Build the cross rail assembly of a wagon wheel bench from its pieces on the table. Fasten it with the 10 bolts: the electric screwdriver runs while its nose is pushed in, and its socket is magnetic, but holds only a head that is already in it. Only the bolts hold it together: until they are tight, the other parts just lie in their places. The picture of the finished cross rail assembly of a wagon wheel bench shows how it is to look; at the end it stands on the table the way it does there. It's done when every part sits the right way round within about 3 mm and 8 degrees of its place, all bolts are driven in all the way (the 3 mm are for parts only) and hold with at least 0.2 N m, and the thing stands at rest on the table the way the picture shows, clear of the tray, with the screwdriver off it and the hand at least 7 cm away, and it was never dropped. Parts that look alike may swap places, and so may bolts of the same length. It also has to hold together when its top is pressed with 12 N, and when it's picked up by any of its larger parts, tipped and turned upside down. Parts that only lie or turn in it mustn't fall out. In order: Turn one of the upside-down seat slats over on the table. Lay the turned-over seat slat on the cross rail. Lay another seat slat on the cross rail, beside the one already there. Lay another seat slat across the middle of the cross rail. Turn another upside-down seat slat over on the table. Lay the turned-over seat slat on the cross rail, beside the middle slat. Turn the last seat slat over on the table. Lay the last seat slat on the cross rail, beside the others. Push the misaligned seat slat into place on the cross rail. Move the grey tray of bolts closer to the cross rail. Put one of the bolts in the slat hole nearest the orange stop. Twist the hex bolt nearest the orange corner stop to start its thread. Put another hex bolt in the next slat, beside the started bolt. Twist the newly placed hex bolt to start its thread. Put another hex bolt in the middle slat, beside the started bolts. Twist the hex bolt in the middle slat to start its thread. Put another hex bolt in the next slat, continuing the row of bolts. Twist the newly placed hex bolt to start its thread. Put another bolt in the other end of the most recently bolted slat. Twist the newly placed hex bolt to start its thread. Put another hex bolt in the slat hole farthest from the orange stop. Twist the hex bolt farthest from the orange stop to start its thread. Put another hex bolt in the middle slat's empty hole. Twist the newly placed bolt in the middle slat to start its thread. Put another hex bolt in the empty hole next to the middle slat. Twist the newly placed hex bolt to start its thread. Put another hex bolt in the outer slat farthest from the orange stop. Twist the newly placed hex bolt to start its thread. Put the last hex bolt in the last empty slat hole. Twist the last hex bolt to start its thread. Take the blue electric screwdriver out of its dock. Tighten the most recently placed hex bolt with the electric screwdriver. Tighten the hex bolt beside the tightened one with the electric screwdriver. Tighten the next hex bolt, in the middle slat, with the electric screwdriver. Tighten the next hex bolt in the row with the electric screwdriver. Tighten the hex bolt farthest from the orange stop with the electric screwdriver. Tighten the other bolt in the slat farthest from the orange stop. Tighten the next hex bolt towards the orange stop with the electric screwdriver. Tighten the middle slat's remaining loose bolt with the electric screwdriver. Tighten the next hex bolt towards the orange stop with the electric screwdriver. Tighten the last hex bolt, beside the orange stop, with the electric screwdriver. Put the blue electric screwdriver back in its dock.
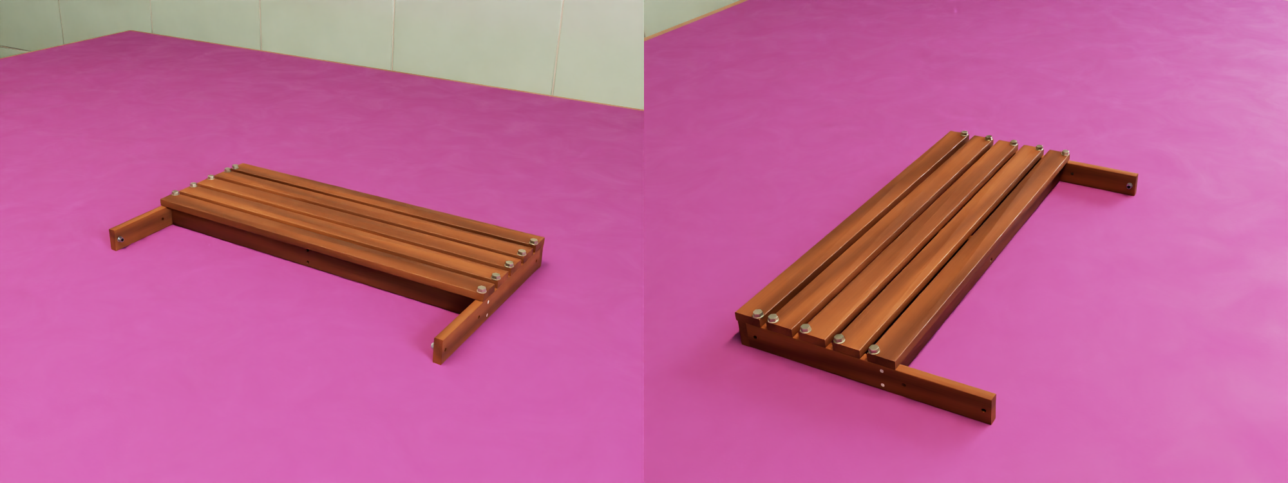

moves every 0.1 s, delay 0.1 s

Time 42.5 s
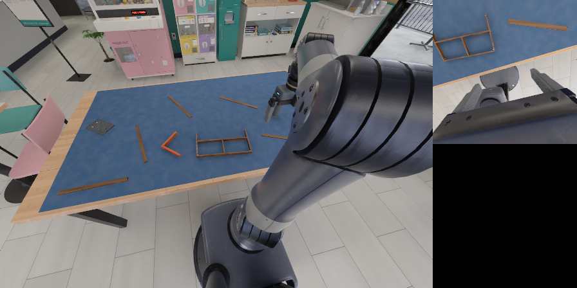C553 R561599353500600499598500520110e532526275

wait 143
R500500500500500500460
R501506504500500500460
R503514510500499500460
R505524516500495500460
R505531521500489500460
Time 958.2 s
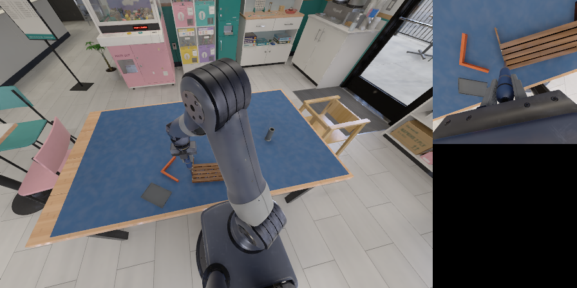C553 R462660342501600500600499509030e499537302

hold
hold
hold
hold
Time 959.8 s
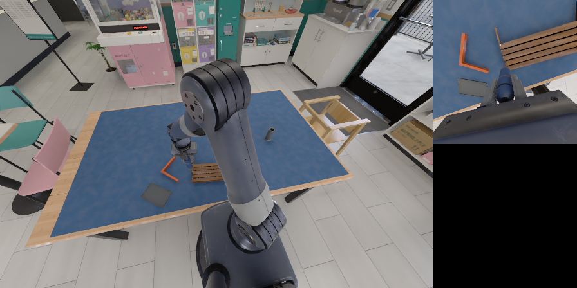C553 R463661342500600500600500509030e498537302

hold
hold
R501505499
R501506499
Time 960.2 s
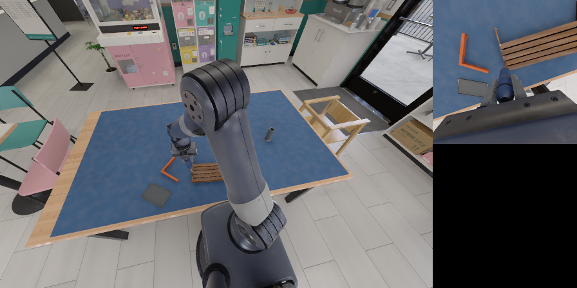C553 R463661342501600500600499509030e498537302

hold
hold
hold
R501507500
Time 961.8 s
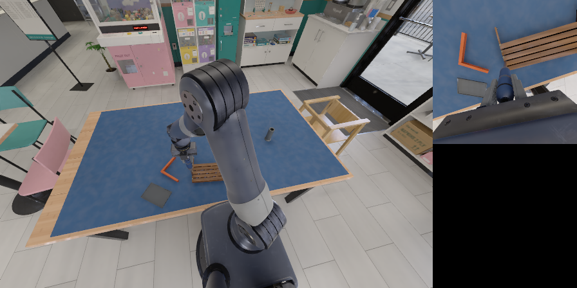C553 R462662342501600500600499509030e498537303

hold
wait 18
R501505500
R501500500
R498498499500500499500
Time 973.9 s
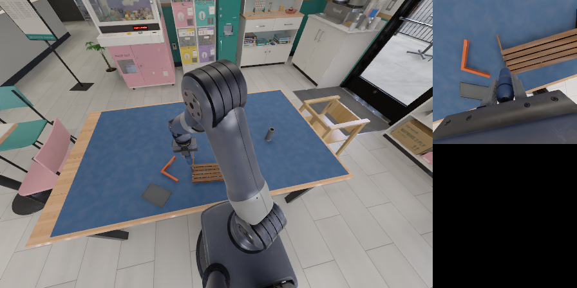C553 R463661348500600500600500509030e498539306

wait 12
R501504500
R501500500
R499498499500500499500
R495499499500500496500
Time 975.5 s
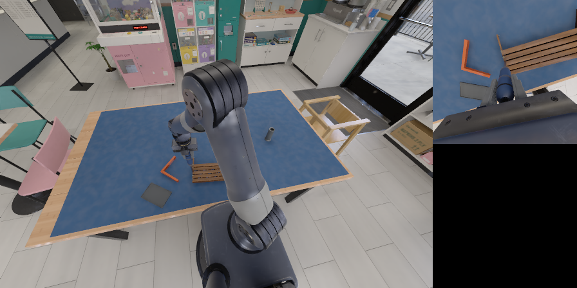C553 R462660348501600500600499509030e498538305

R490501498501500493500
R485502498501500490500
R482503498501500487500
R479505498501500486500
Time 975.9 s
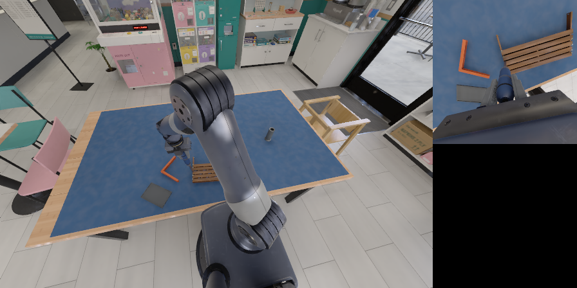C553 R456661348518598501598482509030e489543306

R480506498502500486500
R481506498502500487500
R484505498501500489500
R489502499501499493500
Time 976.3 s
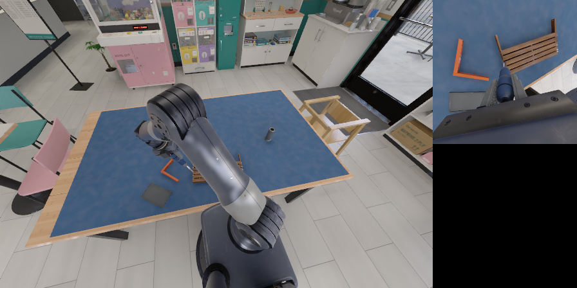C553 R448663347538592502592462508030e477553307

R495498499
R502493500500500502500
R509490501500500506500
R513488504500500509500
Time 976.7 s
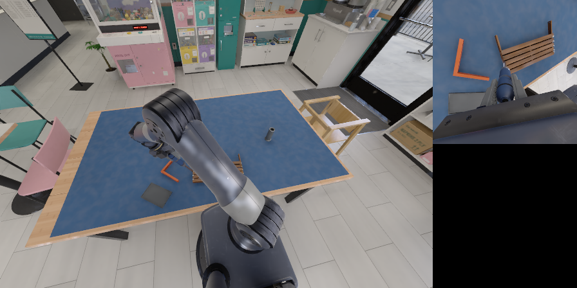C553 R448662347536593503593463509030e478551306

R517488507499500511500
R520490509499500514500
R523492510498500515500
R524494510498500515500
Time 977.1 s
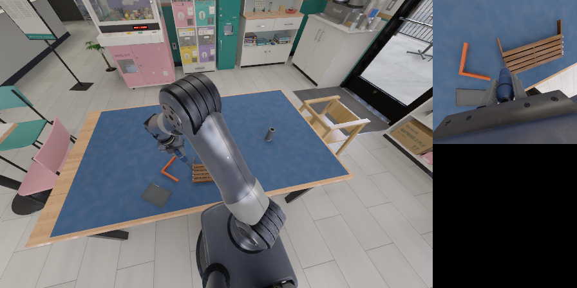C553 R456658351517599501598483509030e491543306

R520496509499500513500
R515497506500500510500
R509498503500501506500
R505501501
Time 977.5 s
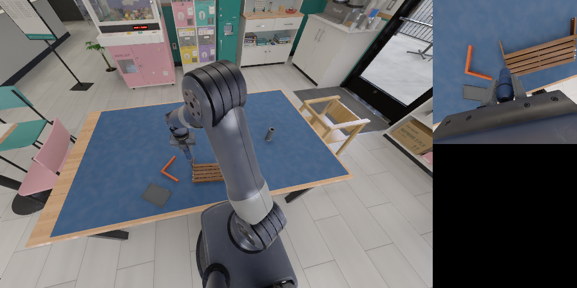C553 R462657354501600500600499509030e499539306

R502501500
hold
hold
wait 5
R501499499500500501500
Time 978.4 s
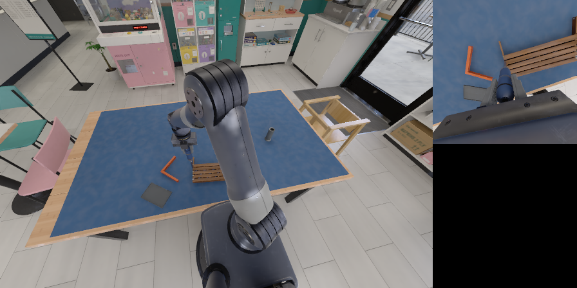C553 R462658354501600500600499508030e499539307

hold
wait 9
R501499500
R501500500
R501501500
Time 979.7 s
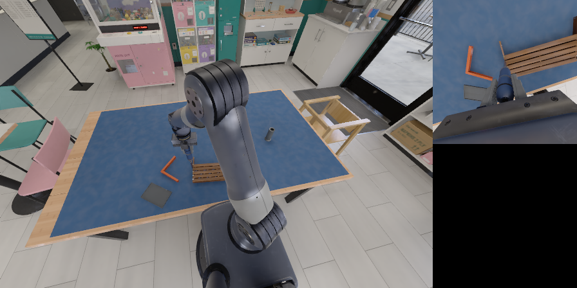C553 R462658354500600500600500508030e499539307

R501501500
R501502499
R501502499
R501504499
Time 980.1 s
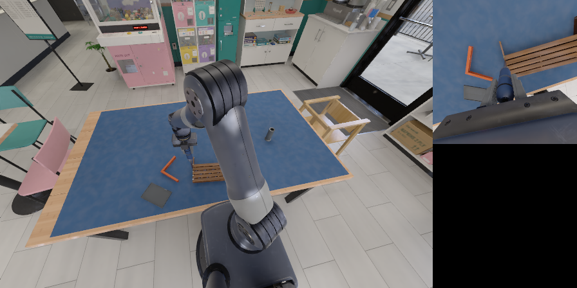C553 R462659354500600500600500508030e499539307

R501505500
R501505500
hold
hold
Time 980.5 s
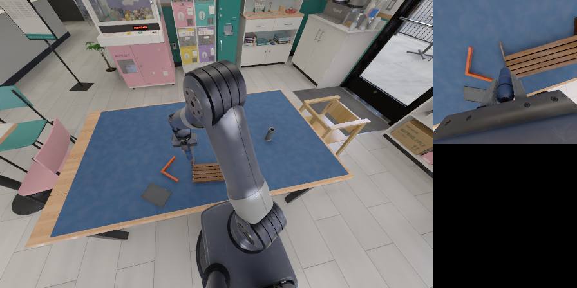C553 R462660355501600501600499508030e498540308

hold
hold
hold
hold
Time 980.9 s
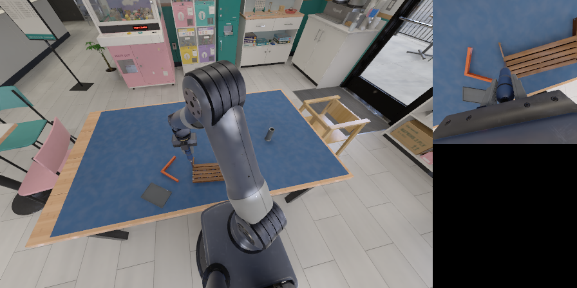C553 R462660355501600501600499508030e498540308

hold
hold
hold
R500503498
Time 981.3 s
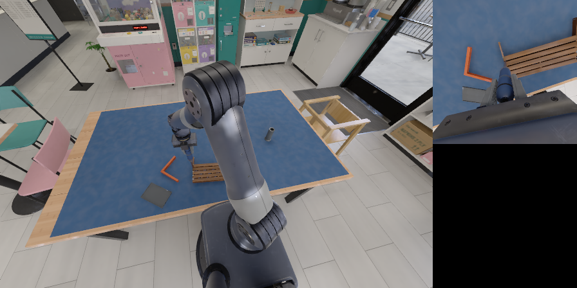C553 R462660355501600501600499509030e498540308

hold
hold
hold
hold
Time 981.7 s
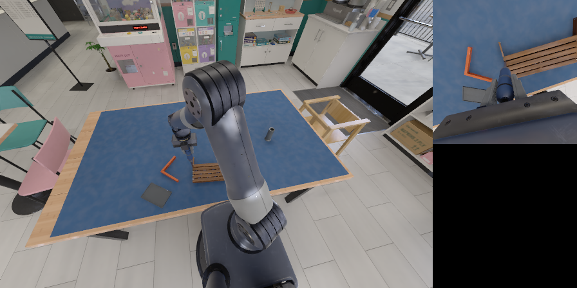C553 R462660355501600501600499508030e498540308

hold
R500501498
R500497498
R500496498
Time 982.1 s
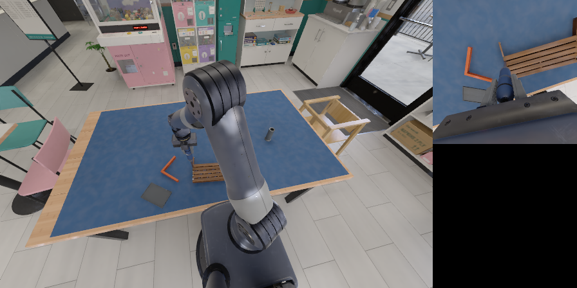C553 R462659354501600501600499509030e498539307

R501496498
hold
R501497500
hold
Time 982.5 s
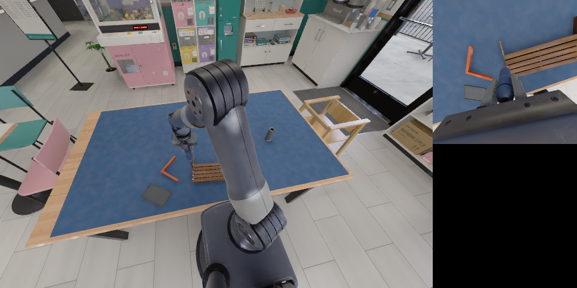C553 R462658354500600500600500508030e499539307

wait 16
R502499499
R502500499
R502500499
R502501499
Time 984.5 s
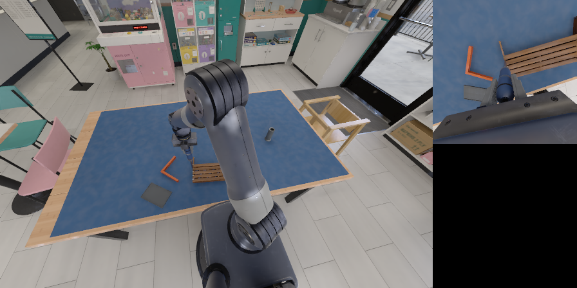C553 R462658354500600500600500508030e499539307

R502501500
R501502500
R501504500
R501505500
